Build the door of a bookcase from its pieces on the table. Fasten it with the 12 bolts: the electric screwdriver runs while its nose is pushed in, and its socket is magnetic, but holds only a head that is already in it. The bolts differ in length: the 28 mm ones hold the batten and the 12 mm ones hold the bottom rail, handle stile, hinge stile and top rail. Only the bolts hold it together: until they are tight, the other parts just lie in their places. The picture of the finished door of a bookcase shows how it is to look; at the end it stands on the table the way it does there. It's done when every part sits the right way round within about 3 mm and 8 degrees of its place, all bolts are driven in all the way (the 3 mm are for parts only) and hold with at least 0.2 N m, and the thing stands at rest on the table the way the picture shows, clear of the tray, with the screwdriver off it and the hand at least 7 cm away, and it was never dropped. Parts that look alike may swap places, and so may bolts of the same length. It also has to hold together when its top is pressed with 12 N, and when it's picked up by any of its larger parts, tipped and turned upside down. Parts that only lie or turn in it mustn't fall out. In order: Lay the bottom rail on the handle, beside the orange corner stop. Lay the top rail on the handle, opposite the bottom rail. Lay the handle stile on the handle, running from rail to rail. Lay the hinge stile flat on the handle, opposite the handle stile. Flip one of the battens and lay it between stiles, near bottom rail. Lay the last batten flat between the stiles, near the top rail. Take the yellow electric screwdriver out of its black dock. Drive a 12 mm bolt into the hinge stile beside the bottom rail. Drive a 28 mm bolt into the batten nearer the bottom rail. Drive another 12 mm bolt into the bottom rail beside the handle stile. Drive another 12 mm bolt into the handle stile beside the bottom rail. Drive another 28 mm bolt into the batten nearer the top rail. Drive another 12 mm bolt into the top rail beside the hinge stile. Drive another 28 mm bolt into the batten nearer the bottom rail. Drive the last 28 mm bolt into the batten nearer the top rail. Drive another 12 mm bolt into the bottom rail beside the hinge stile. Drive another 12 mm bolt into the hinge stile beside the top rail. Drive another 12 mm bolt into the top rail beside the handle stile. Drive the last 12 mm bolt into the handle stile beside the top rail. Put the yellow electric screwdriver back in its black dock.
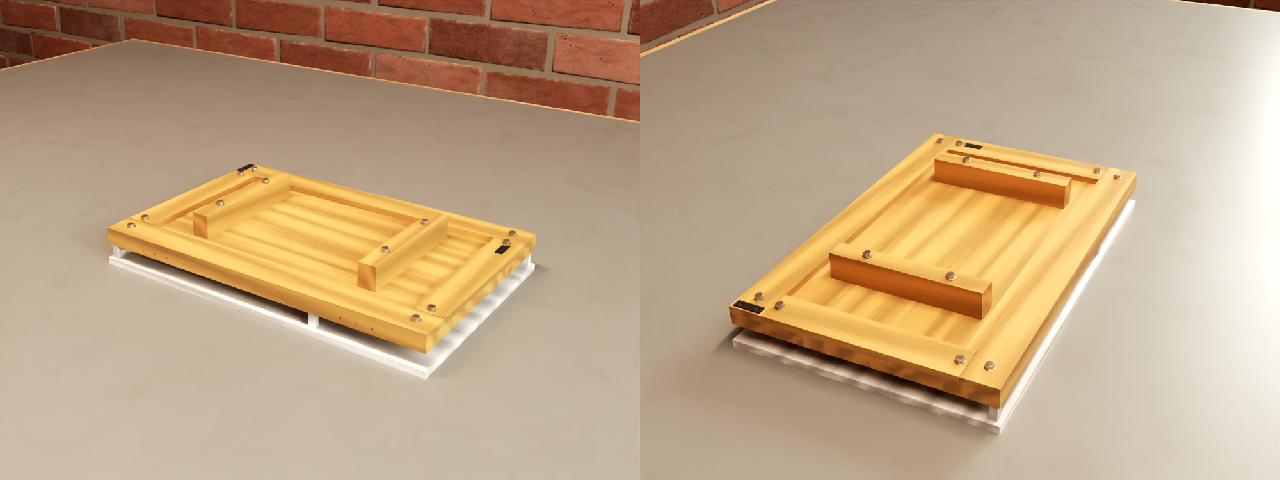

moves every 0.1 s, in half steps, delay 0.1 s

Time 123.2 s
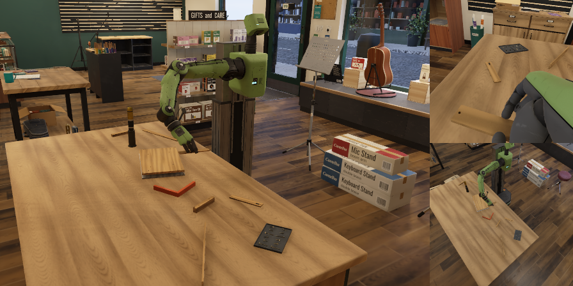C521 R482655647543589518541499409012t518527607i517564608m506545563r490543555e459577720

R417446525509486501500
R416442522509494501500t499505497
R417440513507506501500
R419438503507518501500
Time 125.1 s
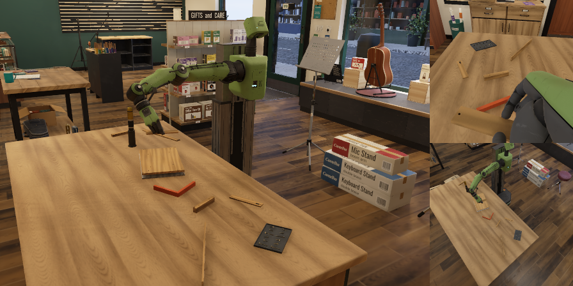C521 R448636648544588519526508404012t517528607i517564608m506545563r490543555e460582718

R500552500e500558500
R500542500e502550499
R500528500e501536497
hold
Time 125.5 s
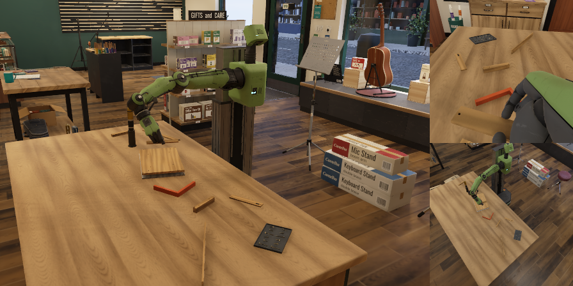C521 R448647649544588519526508404012t517528607i517564608m506545563r490543555e460592719

hold
hold
hold
hold
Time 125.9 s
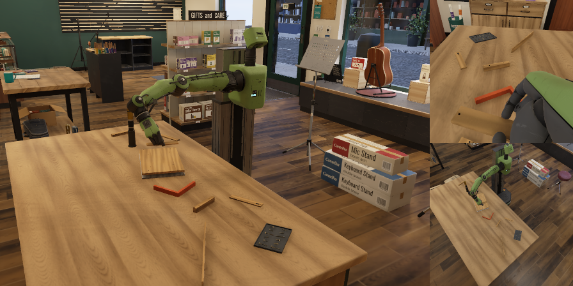C521 R448648648544588519526508404012t517528607i517564608m506545563r490543555e460594718

hold
hold
R500510500e500512500
R500526500e500528500
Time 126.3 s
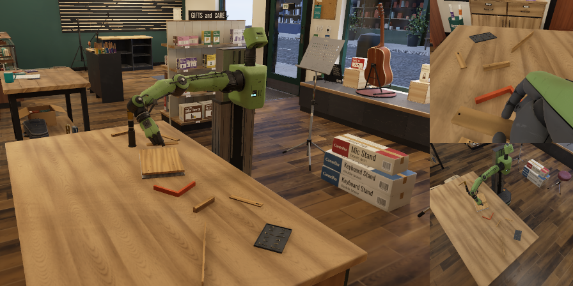C521 R448648649544588519526508404012t517528607i517564608m506545563r490543555e460594718

R500544500e500544500
R500552500e500554500
R500556500e500560500
R500552500e502558499
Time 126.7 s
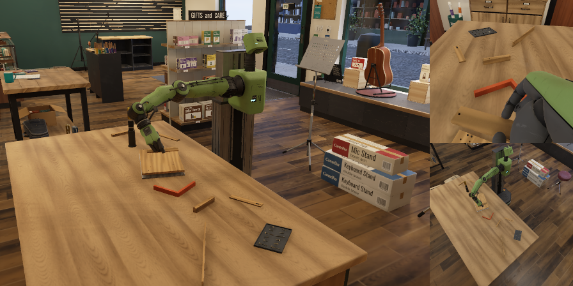C521 R448658649544588519526508404012t517528607i517564608m506545563r490543555e460602719

R500544500e502554499
R502530499e501540497
R502512499
hold
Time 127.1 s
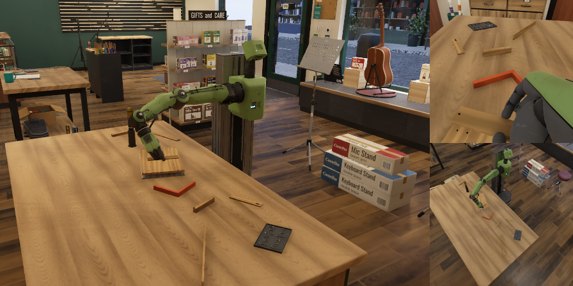C521 R448666648545587519526508404012t517528607i517564608m506545563r490543555e460612719

hold
hold
hold
hold
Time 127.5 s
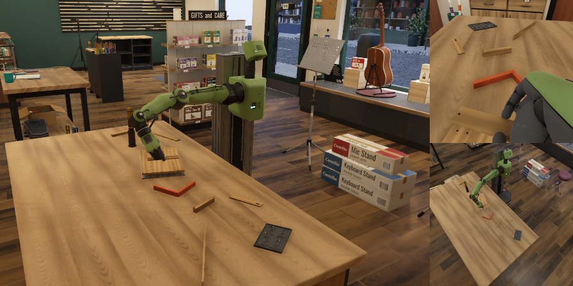C521 R448666648544587519526508404012t517528607i517564608m506545563r490543555e460612718

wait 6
R500500500
Rt500505498
hold
hold
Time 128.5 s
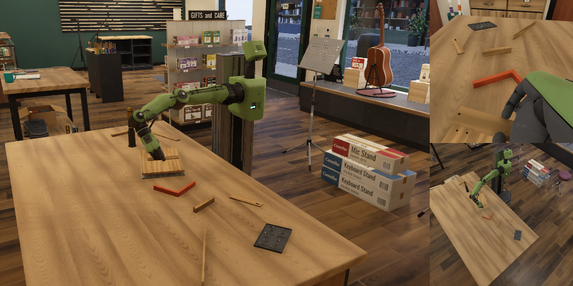C521 R448666648544588519526508404012t517527607i517564608m506545563r490543555e460612718

hold
hold
hold
Rt500505497
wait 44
R500510500497502499500
R498528501495502498500
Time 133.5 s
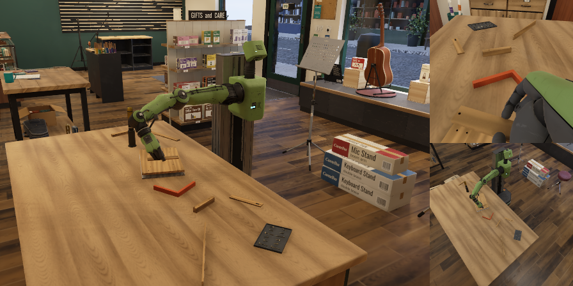C521 R448666648544588519526508404012t517527607i518564608m506545563r490543555e460612718

R496544502491502499500
R498552501489504500500
R500548500491504499500
R503536501494502502500
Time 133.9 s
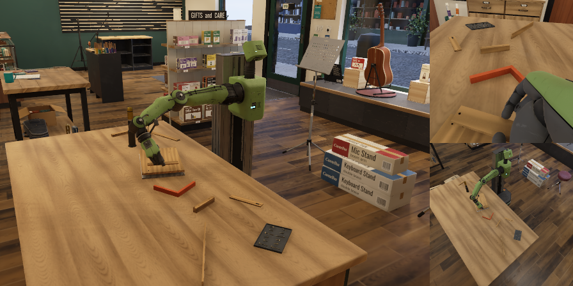C521 R448674648545588514524502403012t517527607i518564608m506545563r490543555e457615721

R500524500497500503500
R500514500
R500506500498500501500
R500504500i501492497
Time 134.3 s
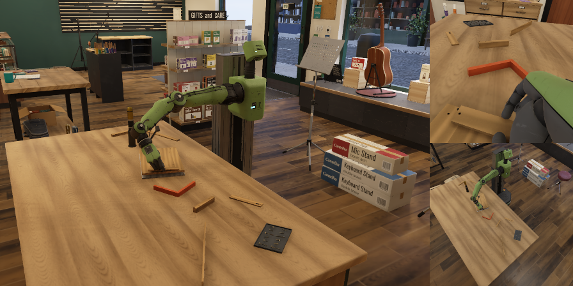C521 R448680648544589511523500403012t517527607i518564608m506545563r490543555e456617723

R500502500498500501500
R500502500
hold
hold
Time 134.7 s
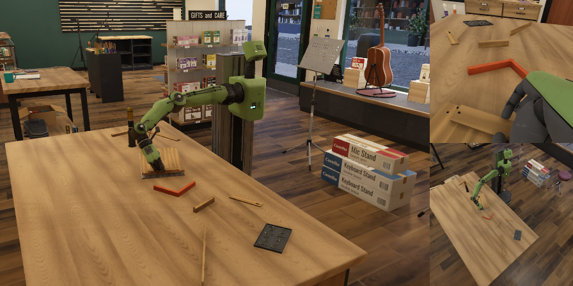C521 R448680648544589510523499403012t517527607i517564608m506545563r490543555e456617723

hold
hold
Rt499506497
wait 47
R502502499
Rt500503498i501495498
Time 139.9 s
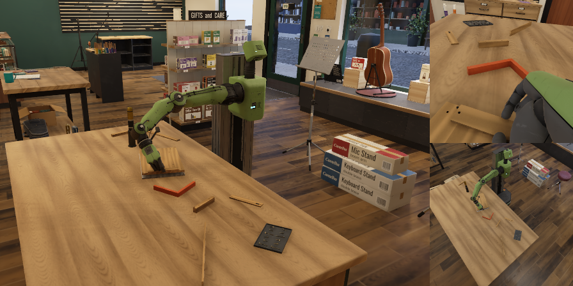C521 R448681648544589510523499403012t517527607i517564608m506545563r490543555e456617723

Rt500501500i500499500
Rt500499500i500501500
Rt500497500i500503500
Rt499495501i499504500
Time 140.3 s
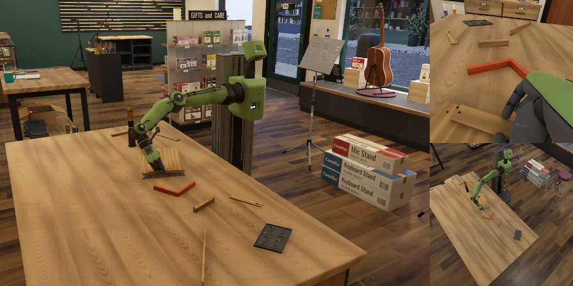C521 R448681648544589510523499403013t517527607i517565609m506545563r490543555e456617723

Rt499494500i499507500m500500502r500499502
Rt499494499i499508499m500499506r500499505
Rm500498507r500497506
Rm500499507r500498506
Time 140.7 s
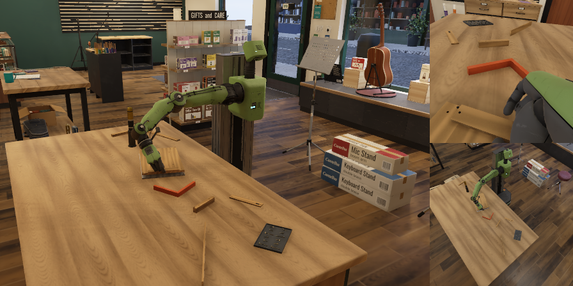C521 R448681648544589510523499403023t516520607i516573608m506544567r490542559e456617723

Rm500500505r500499505
Rr500500504
hold
Rm500500501
hold
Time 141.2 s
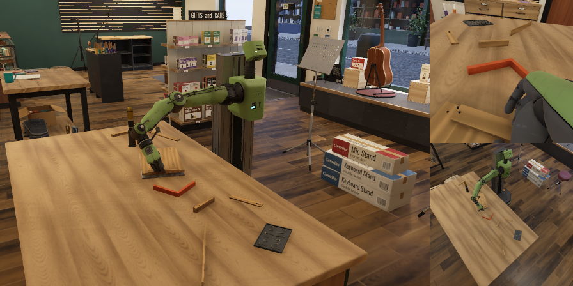C521 R448681648544589510523499403025t516519606i516575608m506543574r490540566e456617723

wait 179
R500490500
R500474500501498497500
R500464500502498495500
R500464500502498495500
R500474500
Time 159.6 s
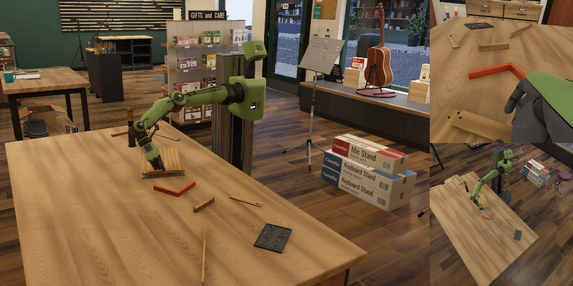C521 R448677648545588511524499403025t516519606i516575608m506543574r490540566e456616723

hold
hold
hold
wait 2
R501496502
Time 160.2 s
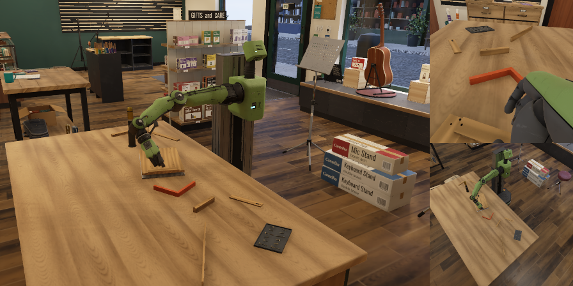C521 R448673648546588511525500403025t516519606i516575608m506543574r490540566e457615722

R501486502e500486500
R500470500e500470500
R503456501e500456500
R503446501e500446500
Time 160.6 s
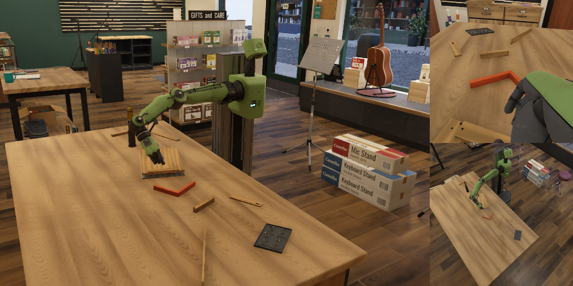C521 R447669648547588511525500403025t516519606i516575608m506543574r490540566e457612722

R500438500e500436500
R501432502e498430501
R501432502e499424503
R503434501e497420503
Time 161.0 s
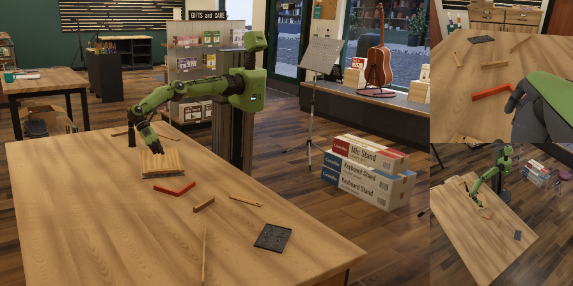C521 R447656648547587512525500403025t516519606i516575608m506543574r490540566e457602721

R503440503e496420506
R502450504e494426507
R502464504e493436509
R502480504e493452509
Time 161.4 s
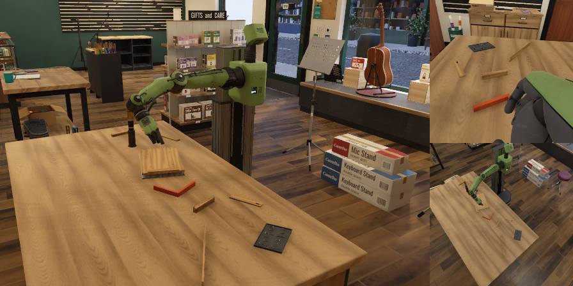C521 R447644648547587512526500403025t516519606i516575608m506543574r490540566e458591721

Re494470507
hold
hold
hold
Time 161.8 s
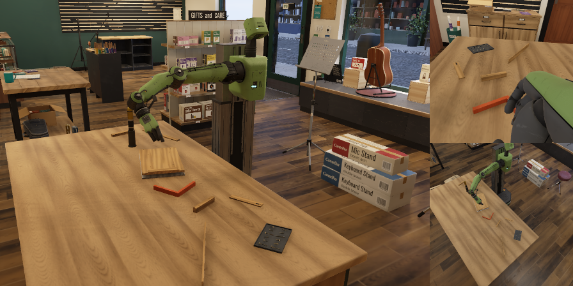C521 R448643648547588511525500403025t516519606i516575608m506543574r490540566e457585722

hold
hold
R502494499
R502484499e500486500
R500470500e500470500
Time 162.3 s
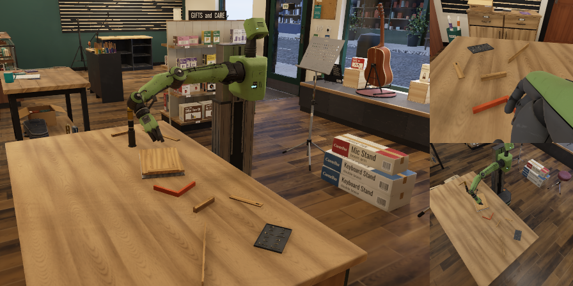C521 R448643648547588511525500403025t516519606i516575608m506543574r490540566e457585722

R501456502e500456500
R502446504e500446500
R501438502e500438500
R502434499e498430501
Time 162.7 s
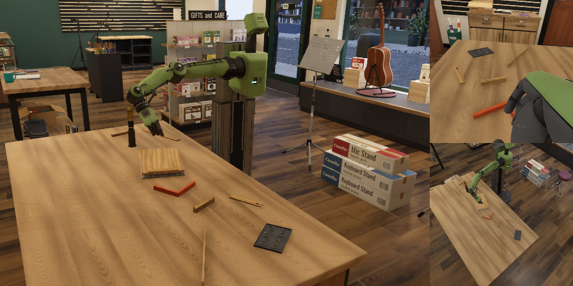C521 R448634648547588512525500403025t516519606i516575608m506543574r490540566e457577722

R503432501e499424503
R502434504e497420503
R502440504e496420506
R503450503e494426507
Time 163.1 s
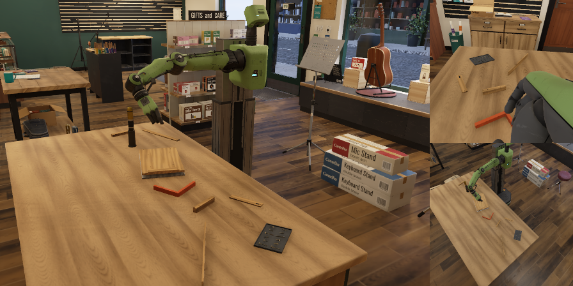C521 R447621648547587513526500403025t516519606i516575608m506543574r490540566e458566721

R503464503e492436507
R502478504e493452509
Re494470507
hold
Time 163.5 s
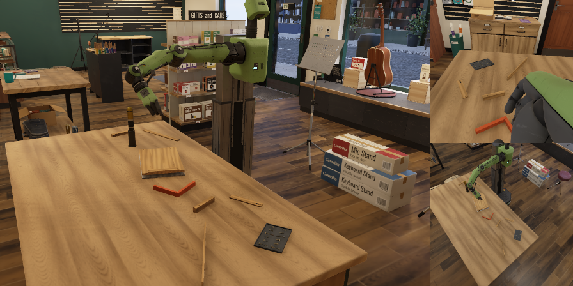C521 R448613648547588512525500403025t516519606i516575608m506543574r490540566e457557721

R500502500
hold
hold
hold
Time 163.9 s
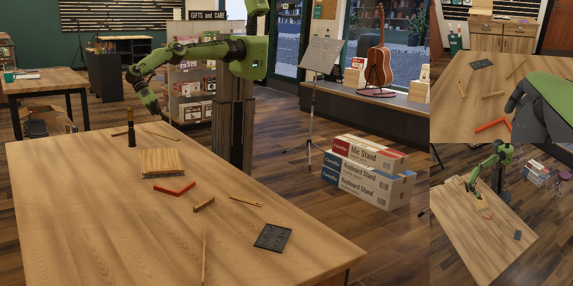C521 R448613648547588511525500403025t516519606i516575608m506543574r490540566e457555722

R501494502
R501484502e500486500
R502470499e500470500
R502456499e500456500
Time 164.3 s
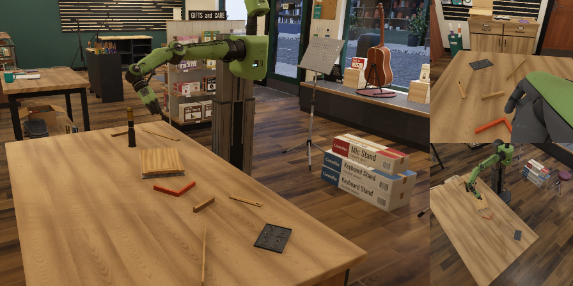C521 R447611648547588512525500403025t516519606i516575608m506543574r490540566e457554722

R503446501e500448500
R501438502e500438500
R501434502e500430500
R501432502e499424503
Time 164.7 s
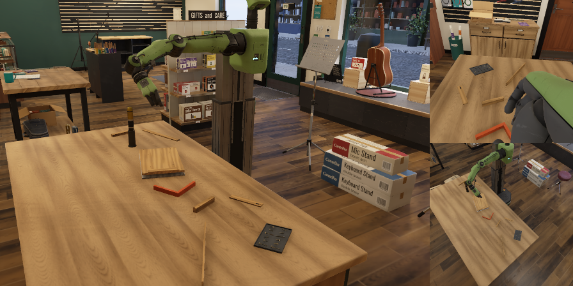C521 R448601648547588512525500403025t516519606i516575608m506543574r490540566e457544722

R503434501e497420503
R503440503e496420506
R502450504e494426507
R502462504e492436507
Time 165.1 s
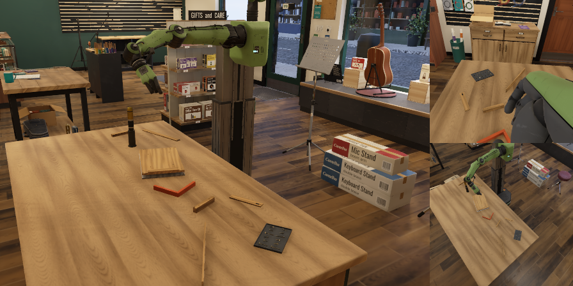C521 R447587648547587513526500403025t516519606i516575608m506543574r490540566e458533721

R502478504e492452507
Re494470507
hold
hold
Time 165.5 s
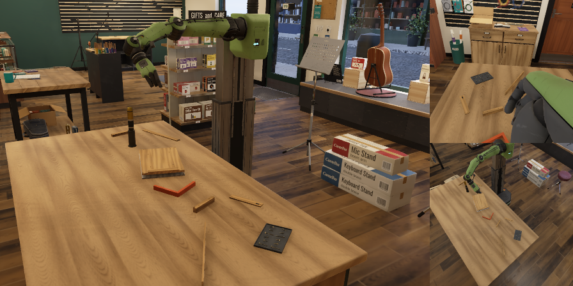C521 R448582648547588512525500403025t516519606i516575608m506543574r490540566e457525722

hold
hold
R502498499
R505508502
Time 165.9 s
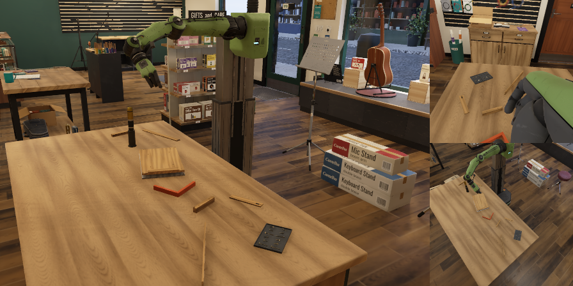C521 R447582648547588512525500403025t516519606i516575608m506543574r490540566e457524722

R513526505499498498500
R521548509497496499500
R531566511496494500500
R537580515494494500500
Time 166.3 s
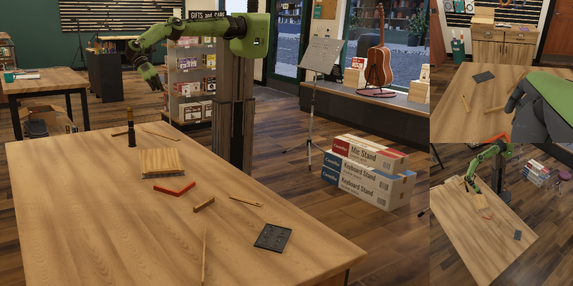C521 R450588649547588512526499404025t516519606i516575608m506543574r490540566e456526723

R543588519493496499500
R546590522493500499500
R547590526493502499500
R546588527494506500500
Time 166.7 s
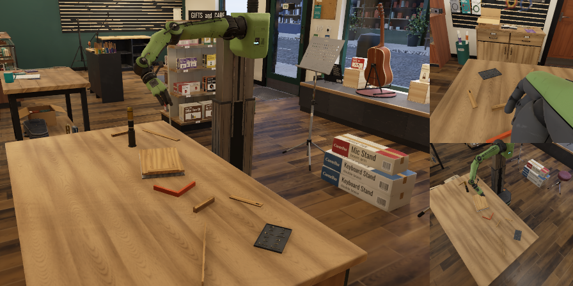C521 R458605653547588509529494404025t516519606i516575608m506543574r490540566e453532728

R544588527494512500500
R542586528494518500500
R541588531496522500500
R542586533497528499500
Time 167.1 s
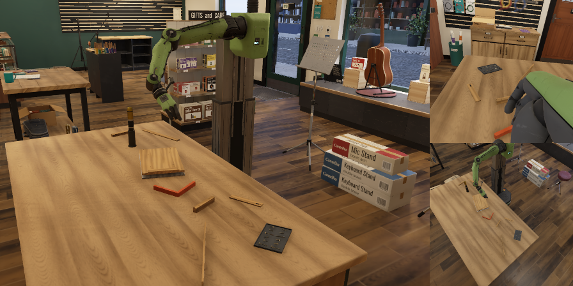C521 R468624659548588501521490403025t516519606i516575608m506543574r490540566e450541736

R539586532497532499500
R536580529500536500500
R533574528502536499500
R530568526504536500500
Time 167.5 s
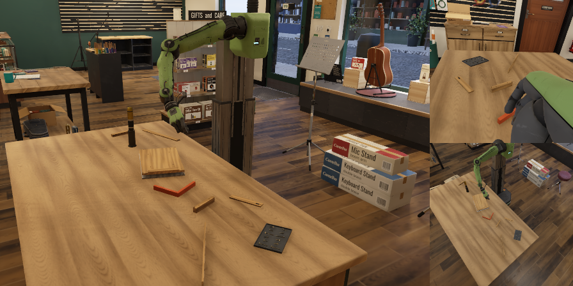C521 R476641665547587489499488401025t516519606i516575608m506543574r490540566e449555747

R528562525506536500500
R527556524508536499500
R528554525509536501500
R528552525511534500500
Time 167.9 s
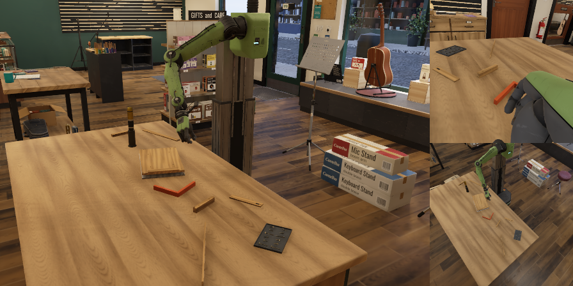C521 R482655670544588481473492404025t516519606i516575608m506543574r490540566e453569757

R528546525511530500500
R527538524511526500500
R523528519509520501500
R517518515506512500500
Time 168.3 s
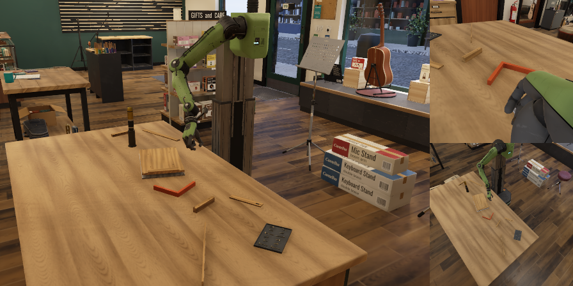C521 R487665675539589478452499412025t516519606i516575608m506543574r490540566e459580763

R509508507
R502502504502502499500
R498500501
R500500500500500500500
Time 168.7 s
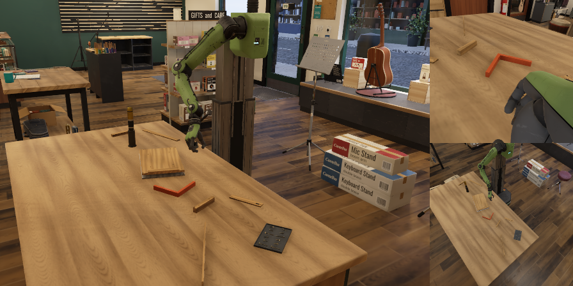C521 R490667677538590478447502415025t516519606i516575608m506543574r490540566e462583765

hold
B503500500
B510500500
B520500500
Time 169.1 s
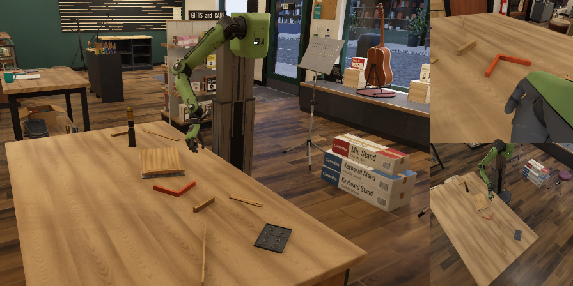C521 R490667676538590478447502415025t516519606i516575608m506543574r490540566e462583765

B530500500
B539500500
B547500499
B555500499
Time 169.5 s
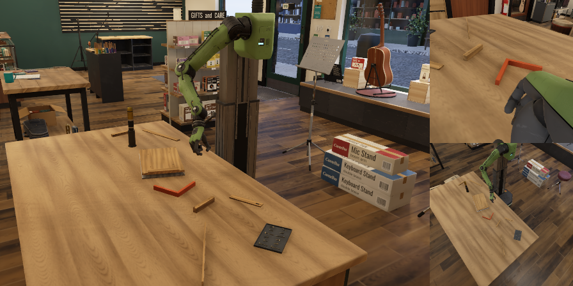C521 R496667664538590478447502415025t516519606i516575608m506543574r490540566e467583755

R500500500 B562500499
B567500500
B570500500
B571500500
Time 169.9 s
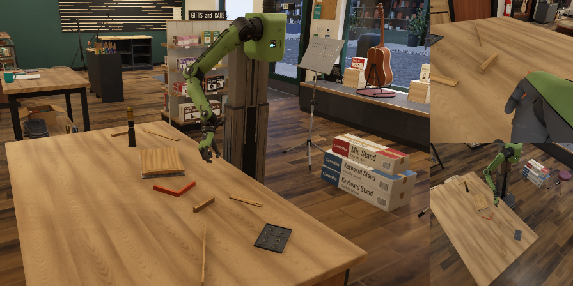C521 R509667642538590478447502415025t516519606i516575608m506543574r490540566e479583733

B571500499
B570500499
B568500499
B565500500
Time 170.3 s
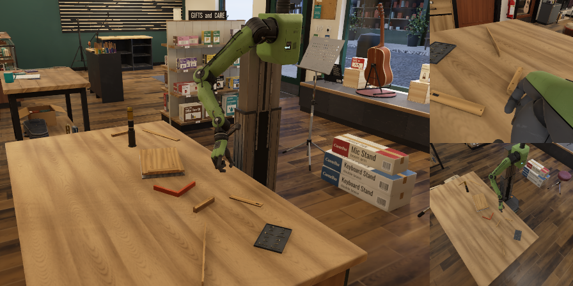C521 R523667616538590478447502415025t516519606i516575608m506543574r490540566e494583707

B559500500
B552500500
B544500500
B535500500
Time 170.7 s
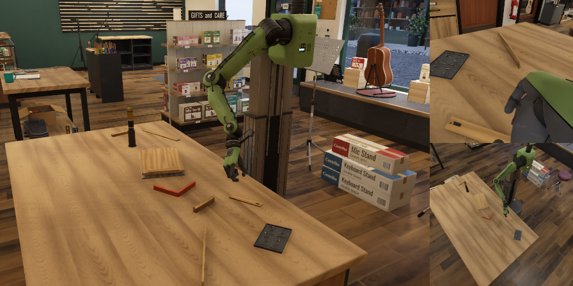C521 R535667595538590478447502415025t516519606i516575608m506543574r490540566e506583686

B525500500
B515500500
R499498503
hold
